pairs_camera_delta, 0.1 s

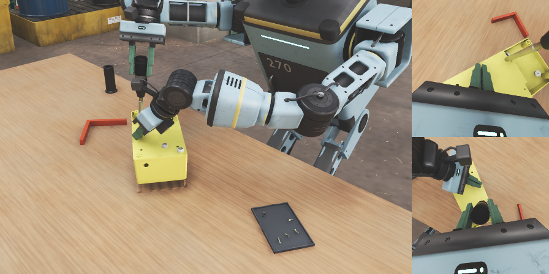R -169 -172 1046, -9 98 15, -100 -8 -2, 33. L -177 -8 1059, -57 49 66, 50 -43 75, 2. Base. Camera 656, 0 -86 -51

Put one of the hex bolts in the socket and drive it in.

R: position x=+0 y=+3 z=+2 grip=-33 | L: position x=+0 y=+16 z=+10 rotation rx=-0.3 ry=+0.8 rz=-1.3 grip=+4 | base forward=+0 left=+0 turn_left=+0.0
